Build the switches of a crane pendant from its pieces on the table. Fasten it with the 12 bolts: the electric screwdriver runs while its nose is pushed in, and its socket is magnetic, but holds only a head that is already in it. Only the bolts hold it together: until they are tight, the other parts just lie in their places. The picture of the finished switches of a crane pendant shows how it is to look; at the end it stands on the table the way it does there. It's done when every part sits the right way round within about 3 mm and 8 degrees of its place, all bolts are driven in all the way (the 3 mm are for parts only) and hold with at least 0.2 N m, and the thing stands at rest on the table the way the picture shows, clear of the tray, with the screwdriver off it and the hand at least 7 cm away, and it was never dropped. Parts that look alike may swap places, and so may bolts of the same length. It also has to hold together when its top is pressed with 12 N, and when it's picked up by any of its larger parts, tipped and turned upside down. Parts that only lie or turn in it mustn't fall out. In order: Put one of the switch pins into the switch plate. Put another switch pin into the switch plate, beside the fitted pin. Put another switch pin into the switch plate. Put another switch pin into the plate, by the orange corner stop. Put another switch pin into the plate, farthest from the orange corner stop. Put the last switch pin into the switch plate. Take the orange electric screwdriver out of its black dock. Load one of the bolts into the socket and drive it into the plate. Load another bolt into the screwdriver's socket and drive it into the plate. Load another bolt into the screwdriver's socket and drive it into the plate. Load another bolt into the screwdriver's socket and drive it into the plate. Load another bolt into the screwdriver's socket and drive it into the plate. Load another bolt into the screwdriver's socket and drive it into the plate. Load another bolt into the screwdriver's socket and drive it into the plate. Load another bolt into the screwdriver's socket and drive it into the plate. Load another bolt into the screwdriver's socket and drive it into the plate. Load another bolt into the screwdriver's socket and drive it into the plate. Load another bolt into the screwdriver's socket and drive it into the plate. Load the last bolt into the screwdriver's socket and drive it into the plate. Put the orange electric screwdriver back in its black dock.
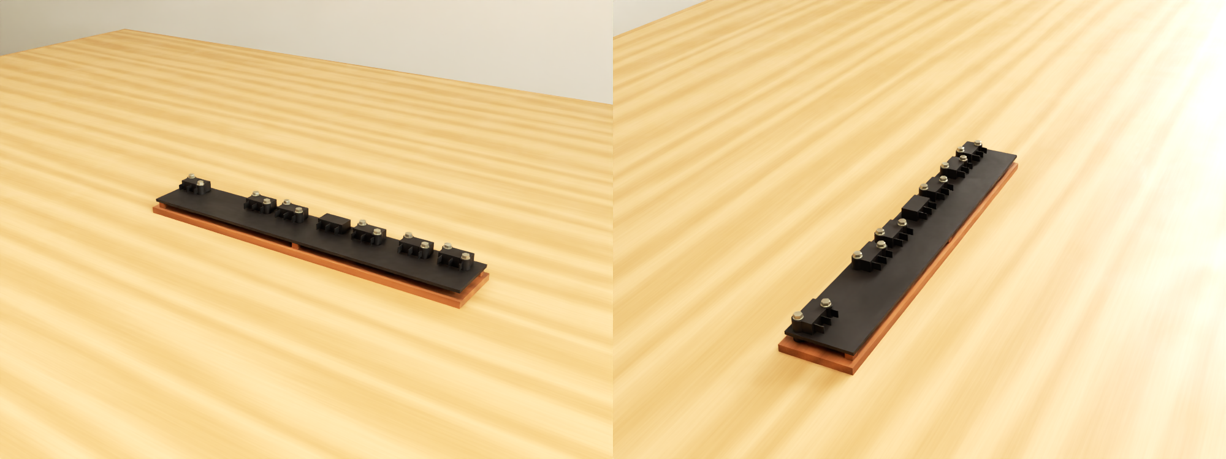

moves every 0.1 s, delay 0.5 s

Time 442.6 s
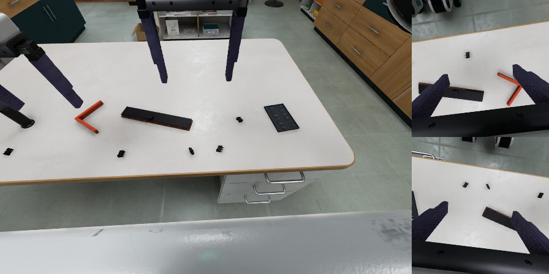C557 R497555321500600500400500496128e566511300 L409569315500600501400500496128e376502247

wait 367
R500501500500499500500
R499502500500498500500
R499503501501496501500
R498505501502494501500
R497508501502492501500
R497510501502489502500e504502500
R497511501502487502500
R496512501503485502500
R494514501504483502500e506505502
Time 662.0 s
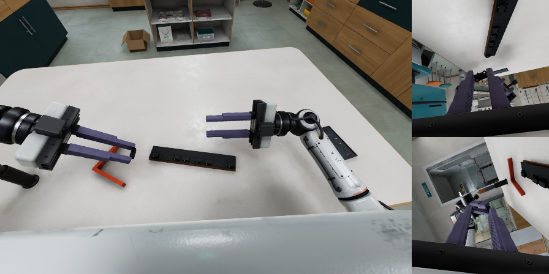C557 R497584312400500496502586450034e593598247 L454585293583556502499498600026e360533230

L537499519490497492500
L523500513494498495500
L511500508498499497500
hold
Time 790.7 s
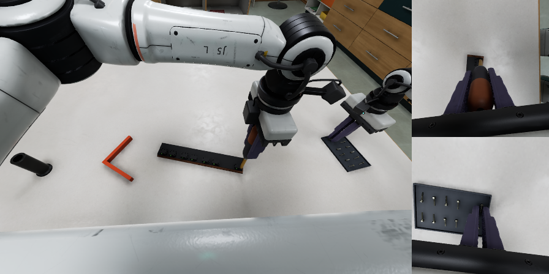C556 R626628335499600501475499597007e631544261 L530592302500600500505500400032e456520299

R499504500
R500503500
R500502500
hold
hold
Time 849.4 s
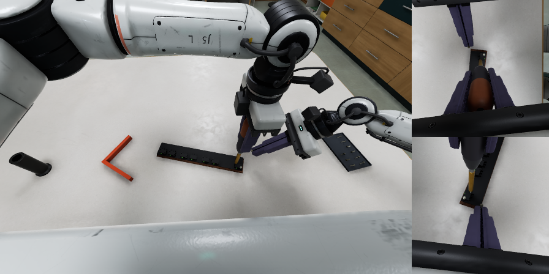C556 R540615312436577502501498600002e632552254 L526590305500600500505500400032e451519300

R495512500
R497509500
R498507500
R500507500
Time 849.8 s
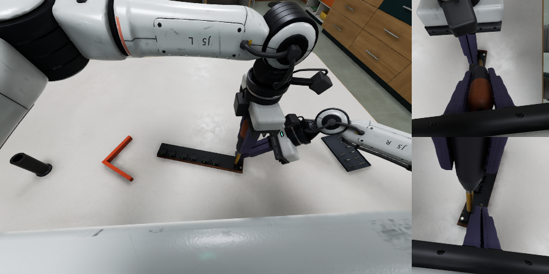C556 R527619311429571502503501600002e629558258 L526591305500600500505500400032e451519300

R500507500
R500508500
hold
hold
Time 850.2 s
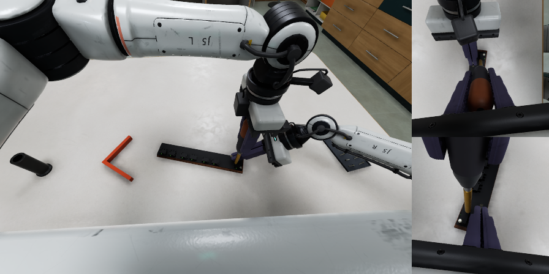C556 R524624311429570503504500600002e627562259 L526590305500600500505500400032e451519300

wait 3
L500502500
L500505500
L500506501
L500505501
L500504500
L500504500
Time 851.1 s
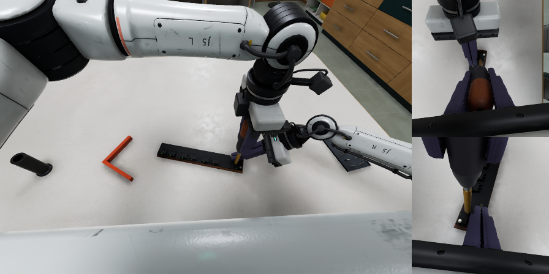C556 R524624312428570503504500600002e627562260 L526590305500600500505500400032e451519300

hold
hold
hold
L500504501
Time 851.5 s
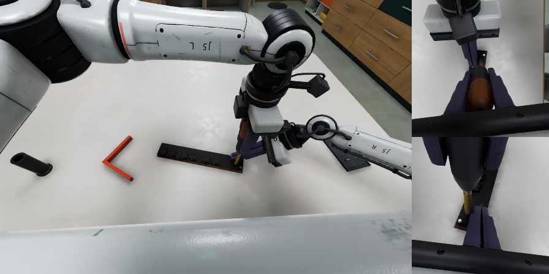C556 R524624312428570503504500600002e627562260 L526592305500600500505500400032e451520300

L500505501
L500505500
L500505500
hold
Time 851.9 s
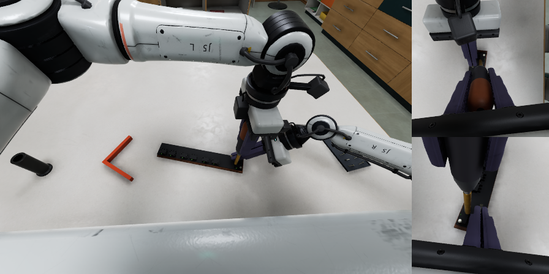C556 R524624312428570503504500600002e627562260 L526593305500600500505500400032e451520300

L500505501
L500506501
hold
hold
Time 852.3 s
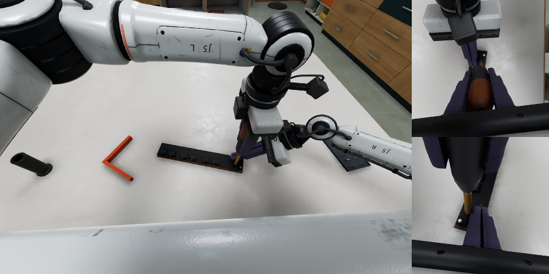C556 R524624312428570503504500600002e627562260 L526593306500600500505500400032e451521300

hold
L500505500
L500506500
hold
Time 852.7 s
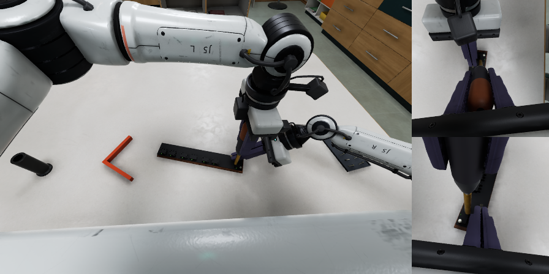C556 R524624312428570503504500600002e627562260 L526593306500600500505500400032e451521300

hold
hold
hold
hold
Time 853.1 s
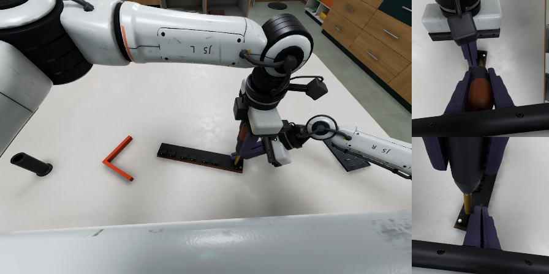C556 R524624312428570503504500600002e627562260 L526593305500600500505500400032e451521300

hold
hold
hold
L500506501
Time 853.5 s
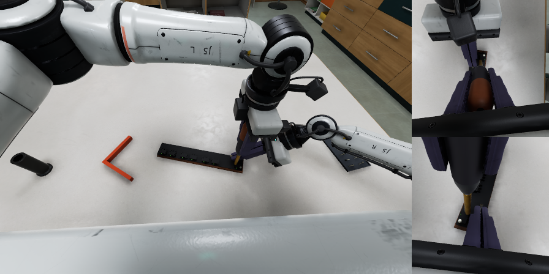C556 R524624312428570503504500600002e627562260 L526594305500600500505500400032e451521300

hold
hold
hold
hold
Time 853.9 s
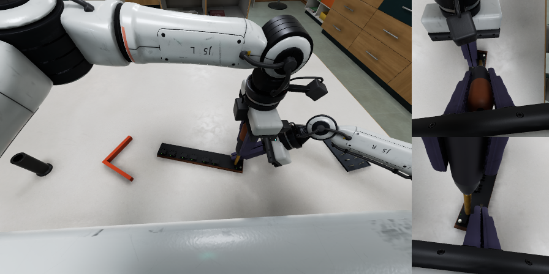C556 R524624312428570503504500600002e627562260 L526594305500600500505500400032e451521300

hold
hold
hold
L500506500
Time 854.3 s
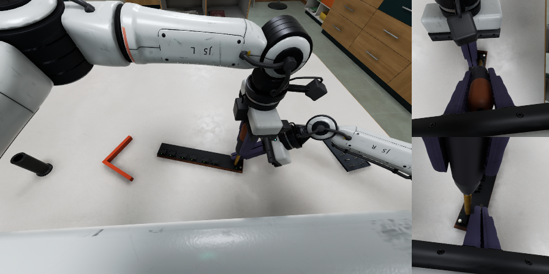C556 R524624312428570503504500600002e627562260 L526594306500600500505500400032e452521300

hold
hold
hold
hold
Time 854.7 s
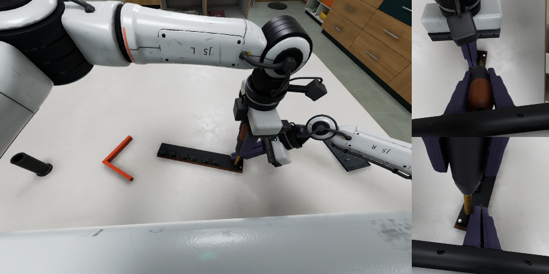C556 R524624312428570503504500600002e627562260 L526594306500600500505500400032e451521300

hold
hold
L500506501
hold
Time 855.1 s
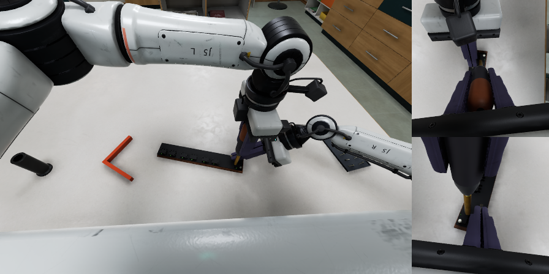C556 R524624312428570503504500600002e627562260 L526594305500600500505500400032e452521300

hold
hold
hold
L500506500
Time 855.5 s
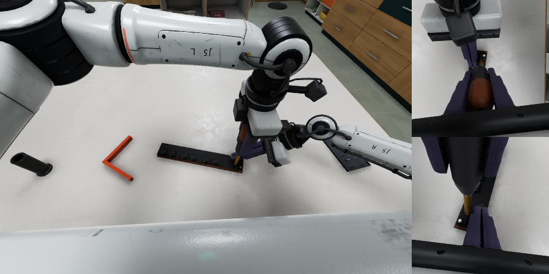C556 R524624312428570503504500600002e627562260 L526594305500600500505500400032e451521300

hold
hold
hold
hold
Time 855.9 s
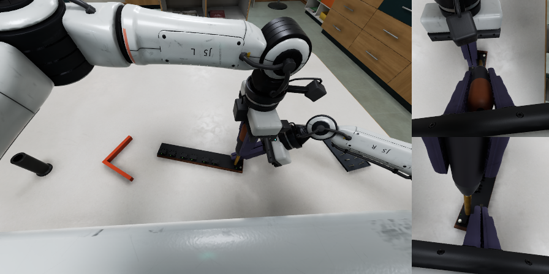C556 R524624312428570503504500600002e627562260 L526594306500600500505500400032e452521300

hold
L500506501
hold
hold
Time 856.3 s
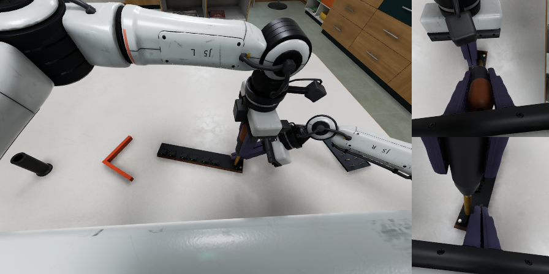C556 R524624312428570503504500600002e627562260 L526595305500600500505500400032e452521300

hold
L500506500
hold
hold
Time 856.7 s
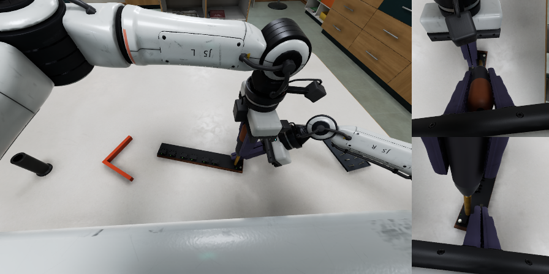C556 R524624312428570503504500600002e627562260 L526595306500600500505500400032e452522300

hold
hold
hold
hold
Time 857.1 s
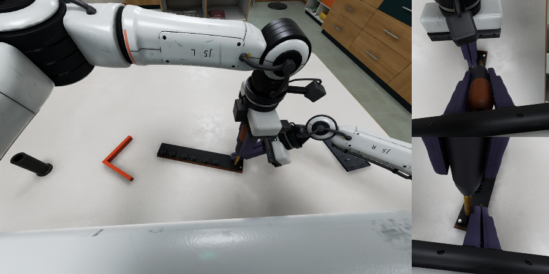C556 R524624312428570503504500600002e627562260 L526595306500600500506500400032e452522300

hold
hold
hold
hold
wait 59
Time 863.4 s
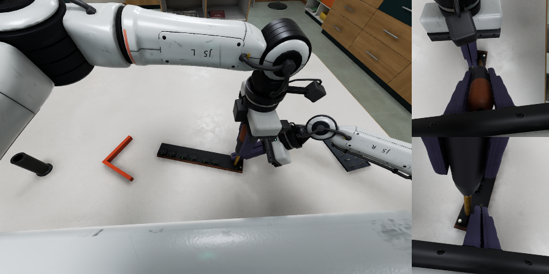C556 R524624312428570503504500600002e627562260 L526595306500600500505500400032e452522300

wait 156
L500505500
L500504500
L500503500
L500499501
L500494501
L500490500
L500485500
R500507499 L500482500
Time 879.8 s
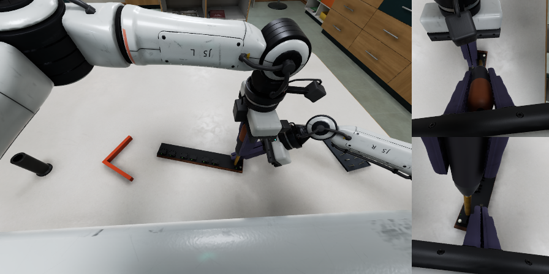C556 R524624312428570503504500600002e627562260 L526594305500600500505500400032e451521300

R500505499 L500480501
R502501499 L497481501500492500500
R504495499 L493485501500481500500
R503489498500500501500 L488486501500468500500
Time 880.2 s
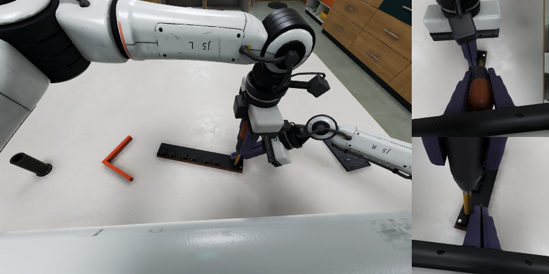C556 R524624312428570503504500600002e627562259 L526592305500600500505500400032e451520300

R501486498500500504500 L483486500500457501500
R496488497500499511500 L481486501500451501500
R490489495501499518500 L480486502500448500500
R487491494501500523500 L481486502500450500500
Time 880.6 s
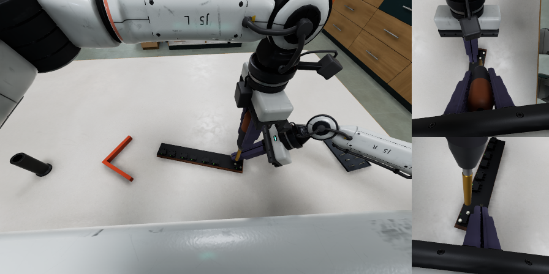C556 R525624311429570503504500600002e627562259 L525584305500600500510500401032e450516299

R486490494501501526500 L483488502500455500500
R486490494501501526500 L487491501499467500500
R486490494501500525500 L492495501499481500500
R487491495501500520500 L497498500500491501500
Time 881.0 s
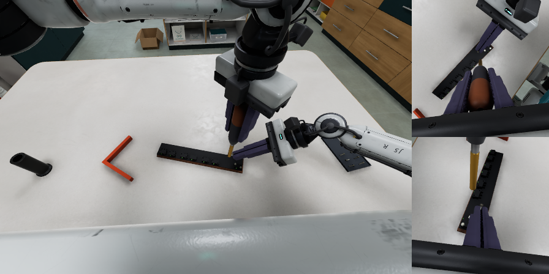C556 R524618310421562502503501600002e629560257 L518577306500600500572500431032e444511298

R488493497501500514500
R488495498501500507500
R487496499
R489498499500500500500
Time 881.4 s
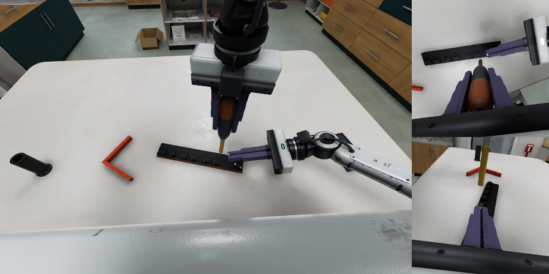C556 R518613307404528503504501600002e627568249 L511573306501600499599499483032e437505296

R493499500
hold
R499500500
hold
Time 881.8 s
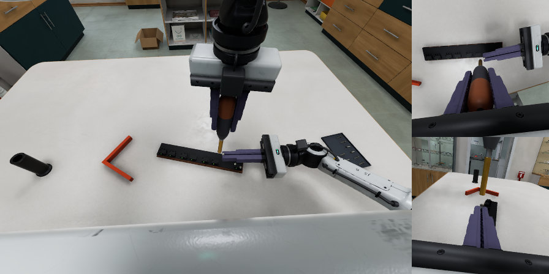C556 R513610306401511504504500600002e622578246 L511573306500600500599500488032e436504296

hold
hold
hold
hold
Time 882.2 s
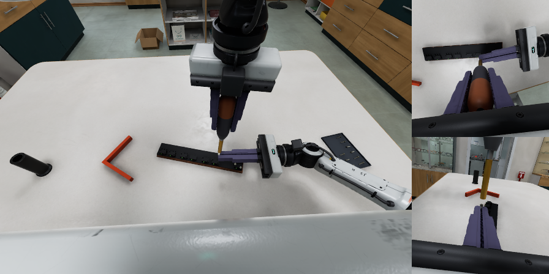C556 R510610306401511504504500600002e621579247 L511573306500600500599500488032e437504296

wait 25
L500500500
L500501500
L499503499
L499504499
L500505500
L501504500
L501503500
L500502500
L500501500500502500500
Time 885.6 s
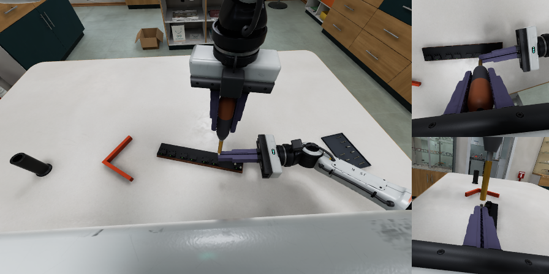C556 R510610306401511504504500600002e621579247 L511574306500600500599500487032e436505296

R500499500 L500501500500504500500
L500500499500513500500
L499500499500525500500
L499500500500536500500
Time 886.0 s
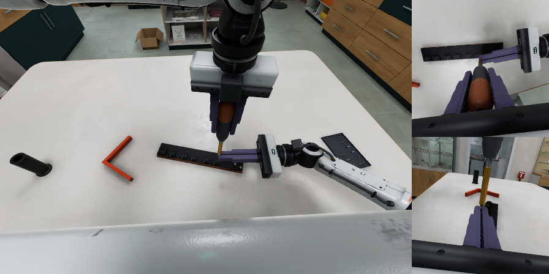C556 R510610306401511504504500600002e621579247 L511576306500600500599500488032e437506297

R500499500500500501500 L500500500500544500500
L500500500500548500500e500507502
L500500500500549500500
L500500500500546500500
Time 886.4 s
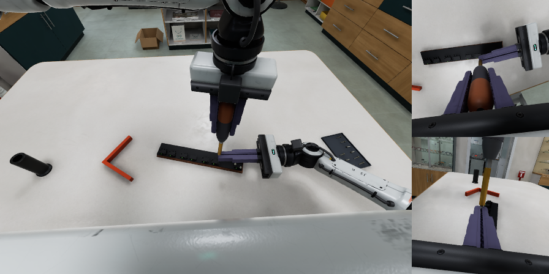C556 R510610306401511504504500600002e621579247 L511576306500600500598500482032e436507297

L500500500500541500500
L500500500500530500500
L500500499500516500500
L500500499500507500500
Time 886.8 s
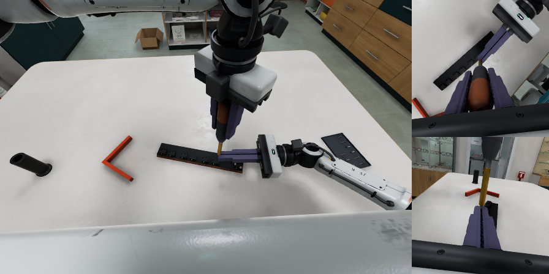C556 R510610306401511504504500600002e621579247 L511576306500600500572500431032e436510298

hold
hold
hold
R500499500
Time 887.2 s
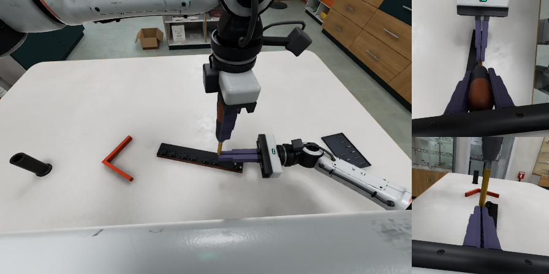C556 R510610306401510504504500600002e621579247 L511576306500600499515500401032e436513299

hold
hold
hold
hold
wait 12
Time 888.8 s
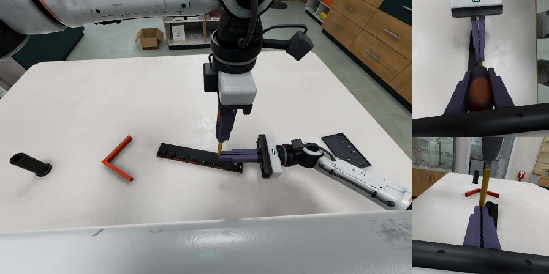C556 R510610306401511504504500600002e621579247 L511576306500600500505500400032e436513299

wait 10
R500500500500500500514
R500500500500500500511
hold
hold
hold
hold
hold
R503500500
R507500500
R514499499
R521498499
R526500499501500497500 L500501500
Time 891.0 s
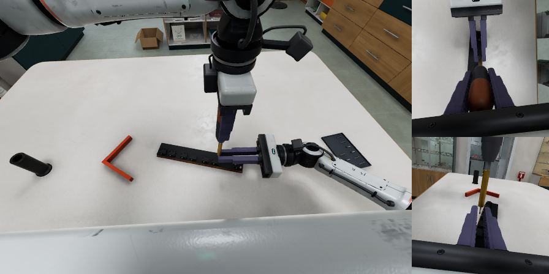C556 R510610306401511504504500600013e621579247 L511577306500600499505499400032e436513299

R529501500502500493500e516475498 L500503500
R535503502502499487500 L500509500
R543504503503499483500 L500516500
R549505503503498481500 L501520500
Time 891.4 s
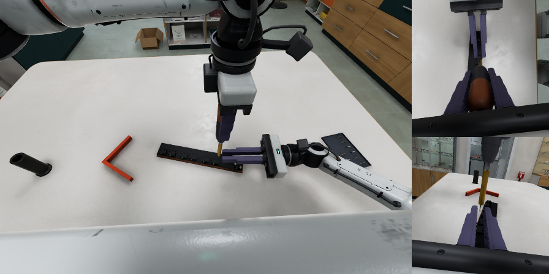C556 R513609306401510504504500600013e622578246 L511577306500600499505499400032e436513299

R551504503503498480500 L501520500
R552504504503498480500 L500514500
R552505504503498480497 L500507500
R553505504503497480500 L500502500
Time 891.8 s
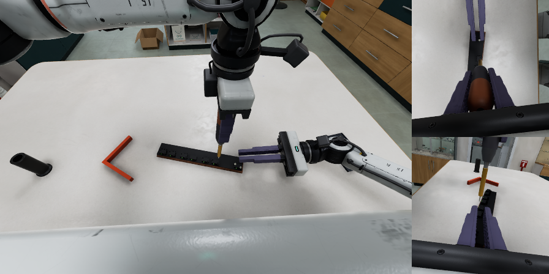C556 R529610307403525504503497600013e629567244 L511580306500600500505500400032e436515299

R553505504502497480500
R553504504502497480506
R554504503502496479515
R554504503502496479500
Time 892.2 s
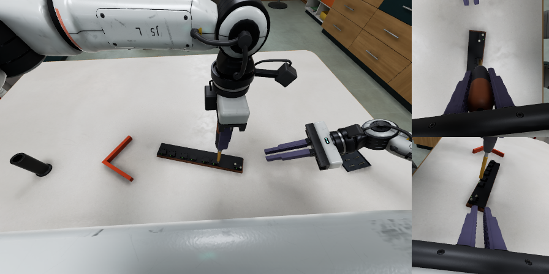C556 R552612308415553503499492600013e636549242 L511588306500600499505499400032e436519300

R553502502502496480500
R554502501501496480493
R555503501501496479500
R554502503501496479500
